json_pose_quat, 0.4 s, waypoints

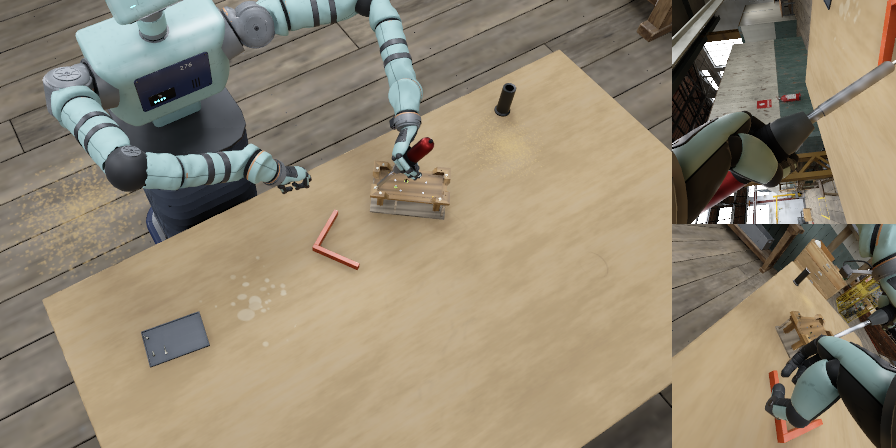R 411 158 127, 0 0 -100, 16 99 0, 5, tips 15 27 90, 15 52 92, 6 37 62. L 594 390 240, 80 10 -59, -33 90 -29, 0, tips 12 -35 102, 17 -39 103, 4 -34 101. Base. Camera 1260 -231 1492, -44 27 -86, 51 86 0
{"right": {"position": [0.411, 0.158, 0.127], "rotation": [0.001, 0.082, 0.997, 0.000], "gripper": 0.005, "thumb": [0.015, 0.027, 0.090], "index": [0.015, 0.052, 0.092], "middle": [0.006, 0.037, 0.062]}, "left": {"position": [0.594, 0.390, 0.240], "rotation": [0.447, -0.219, 0.866, -0.057], "gripper": 0.000, "thumb": [0.012, -0.035, 0.102], "index": [0.017, -0.039, 0.103], "middle": [0.004, -0.034, 0.101]}, "base": [0.000, 0.000, 0.000]}

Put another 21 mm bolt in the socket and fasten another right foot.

{"right": {"rotation": [0.001, 0.082, 0.997, -0.001], "index": [0.015, 0.052, 0.091], "middle": [0.006, 0.037, 0.063]}, "left": {"position": [0.575, 0.519, 0.269], "rotation": [0.527, -0.280, 0.793, 0.120], "thumb": [0.019, -0.057, 0.092], "index": [0.015, -0.019, 0.090], "middle": [0.004, -0.032, 0.099]}}
